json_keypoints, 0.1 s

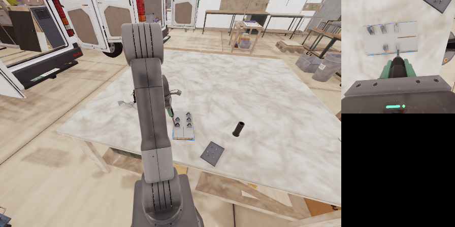R 539 -94 158, -5 -24 -97, -98 17 1, 33. Base. Camera -86 -11 736, 73 -10 -68, -13 -99 0
{"arm": {"points": [544.6, -66.1, 274.7, 565.0, -99.0, 158.1, 513.1, -89.9, 158.4]}, "base": [0.0, 0.0, 0.000]}

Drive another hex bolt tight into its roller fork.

{"arm": {"points": [537.4, -104.9, 283.3, 556.1, -119.6, 163.7, 514.0, -112.2, 163.9]}, "base": [0.1, 0.2, 0.000]}
